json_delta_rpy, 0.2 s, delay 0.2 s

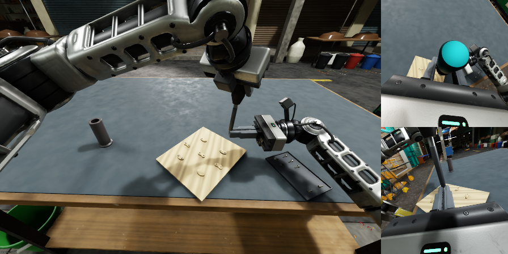R 461 -106 107, 0 100 -7, 100 0 0, 3. L 466 -100 241, 58 -41 -70, -57 -82 0, 35. Base. Camera 127 4 378, 79 4 -61, 5 -100 0

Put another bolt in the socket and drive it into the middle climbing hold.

{"right": {"grip": 0.04}, "left": {"position": {"x": 0.7, "y": 0.2, "z": 2.7}, "grip": 0.00}}
